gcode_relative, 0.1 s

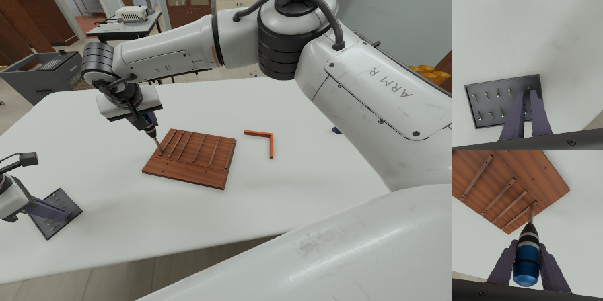R 605 88 160, 51 5 -86, -10 99 0, 37. L 447 395 26, 0 0 -100, -79 -61 0, 11. Base. Head -20 50. Camera 143 -26 494, 60 -22 -77, -34 -94 0

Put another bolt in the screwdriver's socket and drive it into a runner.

T1 G91 G1 X0.0 Y0.0 Z0.0 A0.0 B0.0 C0.0 S27.4
